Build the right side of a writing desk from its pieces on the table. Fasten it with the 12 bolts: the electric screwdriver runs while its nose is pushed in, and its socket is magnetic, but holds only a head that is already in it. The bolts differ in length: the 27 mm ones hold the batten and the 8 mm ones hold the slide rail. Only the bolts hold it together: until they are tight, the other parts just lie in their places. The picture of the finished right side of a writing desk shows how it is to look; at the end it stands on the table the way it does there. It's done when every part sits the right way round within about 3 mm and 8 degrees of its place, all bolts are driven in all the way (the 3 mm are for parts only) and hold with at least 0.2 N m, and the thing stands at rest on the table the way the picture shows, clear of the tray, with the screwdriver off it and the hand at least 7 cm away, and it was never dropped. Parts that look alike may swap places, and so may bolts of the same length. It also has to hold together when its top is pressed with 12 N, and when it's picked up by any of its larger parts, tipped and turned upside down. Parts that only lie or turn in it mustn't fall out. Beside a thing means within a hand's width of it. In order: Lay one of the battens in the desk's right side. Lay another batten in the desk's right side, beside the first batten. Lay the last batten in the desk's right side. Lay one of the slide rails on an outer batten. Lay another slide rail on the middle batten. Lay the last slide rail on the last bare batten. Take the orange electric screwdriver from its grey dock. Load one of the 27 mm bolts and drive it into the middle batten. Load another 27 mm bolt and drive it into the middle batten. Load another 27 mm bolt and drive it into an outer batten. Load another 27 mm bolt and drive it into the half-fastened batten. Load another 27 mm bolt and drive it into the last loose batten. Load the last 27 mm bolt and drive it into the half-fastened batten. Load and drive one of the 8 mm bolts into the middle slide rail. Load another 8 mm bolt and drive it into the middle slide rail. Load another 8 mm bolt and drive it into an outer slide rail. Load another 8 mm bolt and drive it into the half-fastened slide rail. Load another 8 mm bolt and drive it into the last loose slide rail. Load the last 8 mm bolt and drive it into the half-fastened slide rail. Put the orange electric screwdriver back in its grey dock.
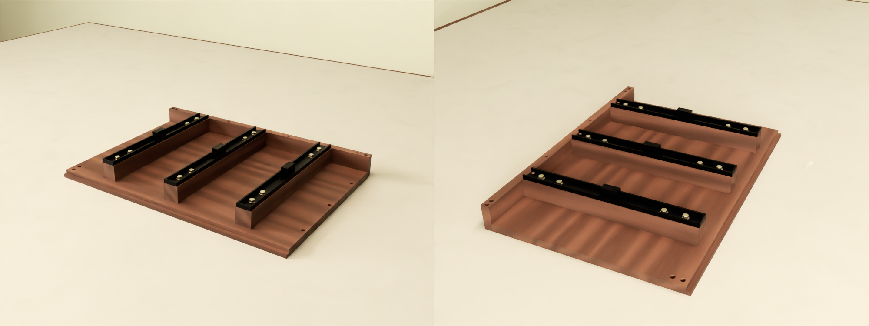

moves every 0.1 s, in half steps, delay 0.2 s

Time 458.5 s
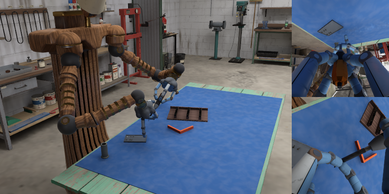C519 R500676657523576560594500465000t500493662i626500672m500508663r374500672e388648582 L519652681448561440584550478024t500521679i522500678m500477679r478500678e520645814

Ri494500503r505500502 L496498498469540461500t503474484
Ri494500503r505500502 L496498498468542459500t503474484e503500489
Rt500504496i499500500m502498499r501500500 L496498498468542462500t503474484i468501479
Ri505500498r496500498 L497498500468540462500t503474484
Ri508500496r493500497 L497500500470538462500t503474484
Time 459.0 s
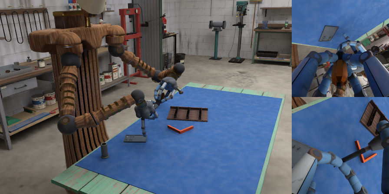C519 R500676657523577560594500465000t500493662i619500675m500508663r380500675e388648582 L519652680448562441582518446024t500521679i522500678m500477679r479500678e520646812

Ri507500496r493500497 L496498498480526475500t503474484r529500482e505498493
Ri503500498m502497498r497500498 L496498498t503474484
Rt500505496i499500500m502496497r501500501 L497500500497502497500t503474484
Ri496500502m502495497r504500502 Lt503474484
Ri494500503m502494496r506500503 Lt503474484
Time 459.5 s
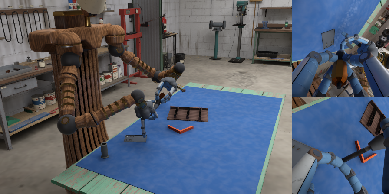C519 R500676657523576560594500465000t500493662i626500672m499508663r374500672e388648583 L519651680448562442565485426024t500521679i522500678m500476679r479500678e519647811

Rt500506495i494500503 Lt503474484
Rt500505496i495500503m503496497r506500503 Lt503474484
Rt500504497i501500500m503498499r500501500 Lt503474484
Ri504500498r497500498 Lt503474484
Ri503500498r496500498 Lt503474484
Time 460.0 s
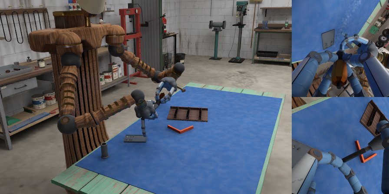C519 R500676657523576560594500465000t500494662i619500675m499507663r381500675e388648583 L519652680448562441565484426024t500521679i522500678m500476679r479500678e519647811

Rt500503498i503500499 Lt503474484
Rt500502498i504500498r497500498 Lt503474484
R496502498i505500497m503499499r495500497 Lt503474484
R492508494t500501499i506500496r493500496 Lt503474484
R488516487i506500496m502499499r493500496e489498497 Lt503474484
R485522478i506500496m499498499r494500497 Lt503474484
